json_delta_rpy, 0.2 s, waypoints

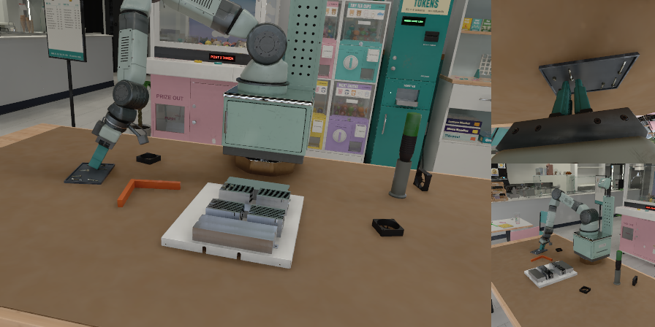R 234 -459 26, 15 -44 -89, 95 31 0, 11. Camera 1210 152 428, -93 -17 -33, -20 98 7

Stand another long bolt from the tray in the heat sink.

{"arm": {"position": {"x": -0.4, "y": -0.3, "z": -5.0}, "rotation": {"roll": 0.0, "pitch": 0.0, "yaw": -0.5}}}
